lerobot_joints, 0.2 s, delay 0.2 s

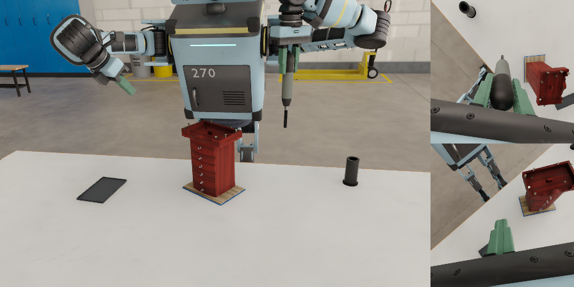R joints 120 28 -86 60 -50 113 75, 519 -174 335, -55 34 -77, 52 85 0, 0. L joints 126 59 -73 120 -70 109 -75, 392 274 372, 2 -2 -100, 64 -76 3, 32. Torso joints 437. Base. Camera 1450 275 575, -90 -20 -38, -20 98 -4
{"right_j1.pos": 119.6, "right_j2.pos": 27.9, "right_j3.pos": -86.5, "right_j4.pos": 60.1, "right_j5.pos": -49.5, "right_j6.pos": 113.1, "right_j7.pos": 74.7, "right_grip.pos": 0, "left_j1.pos": 125.6, "left_j2.pos": 59.3, "left_j3.pos": -72.8, "left_j4.pos": 119.6, "left_j5.pos": -70.3, "left_j6.pos": 109.1, "left_j7.pos": -75.4, "left_grip.pos": 29, "t1.pos": 437.2, "forward.pos": 0.0, "left.pos": 0.0, "turn_left.pos": 0.0}

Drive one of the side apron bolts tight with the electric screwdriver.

{"right_j1.pos": 121.5, "right_j2.pos": 28.2, "right_j3.pos": -85.7, "right_j4.pos": 60.9, "right_j5.pos": -49.1, "right_j6.pos": 113.7, "right_j7.pos": 76.1, "right_grip.pos": 0, "left_j1.pos": 138.3, "left_j2.pos": 44.4, "left_j3.pos": -80.8, "left_j4.pos": 114.2, "left_j5.pos": -63.7, "left_j6.pos": 104.1, "left_j7.pos": -65.3, "left_grip.pos": 20, "t1.pos": 427.2, "forward.pos": -0.1, "left.pos": 0.0, "turn_left.pos": 0.0}
